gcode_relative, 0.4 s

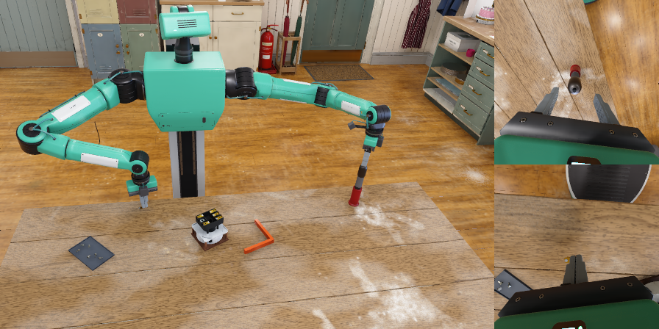R 381 -189 77, 0 0 -100, -24 97 0, 0. L 381 730 245, 0 0 -100, -84 54 0, 70. Base. Camera 1636 -33 1166, -80 16 -58, 16 99 5

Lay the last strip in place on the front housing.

T1 G91 G1 X28.5 Y39.8 Z16.7 A0.1 B0.4 C-30.8 S0.1
